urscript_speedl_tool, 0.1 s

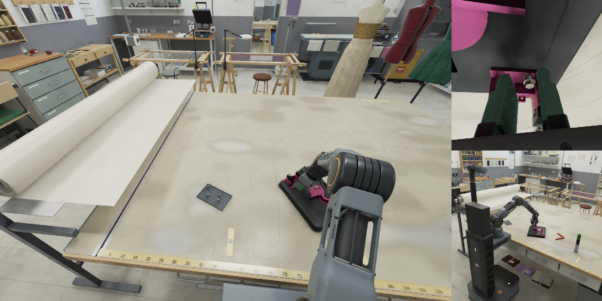R 355 672 549, -18 96 23, -76 1 -64, 23. Base. Camera 1502, 0 64 77, 100 0 0

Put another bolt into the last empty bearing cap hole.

speedl(in_tool([-0.027, 0.080, -0.091, -0.02, 0.06, -0.27]), a=5)
rq_move(202)
set_base([0.000, 0.000, 0.00])
